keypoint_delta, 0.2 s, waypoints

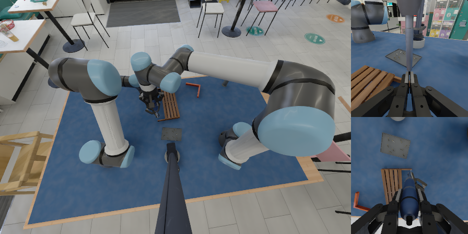R -127 581 370, 0 100 0, -98 0 -18, 30. L -139 782 392, 48 30 -82, -86 0 -51, 2. Camera 843, 0 90 43, 100 0 0

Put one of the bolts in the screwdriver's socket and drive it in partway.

R501504500469500495528500505 L500498500503502503495502498
